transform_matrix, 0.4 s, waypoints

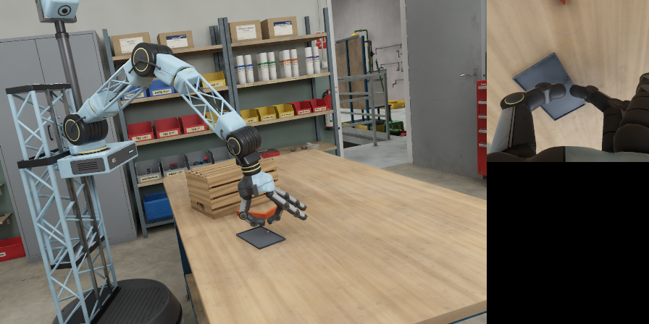R 791 -410 795, 13 5 -99, 99 1 13, 5, tips 0 -15 158, 30 125 157, 0 13 161, -30 119 162. Base. Camera 860 -1593 1250, -10 97 -20, 99 7 -13
matrix: -0.018 0.991 0.133 0.791 0.999 0.012 0.049 -0.410 0.047 0.133 -0.990 0.795; gripper: 0.005; thumb: 0.000 -0.015 0.158; index: 0.030 0.125 0.157; middle: 0.000 0.013 0.161; ring: -0.030 0.119 0.162
base: 0.000 0.000 0.000

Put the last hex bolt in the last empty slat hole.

matrix: -0.130 0.985 0.117 0.793 0.992 0.129 0.017 -0.412 0.002 0.118 -0.993 0.770; gripper: 0.006; index: 0.030 0.124 0.158; ring: -0.030 0.124 0.157
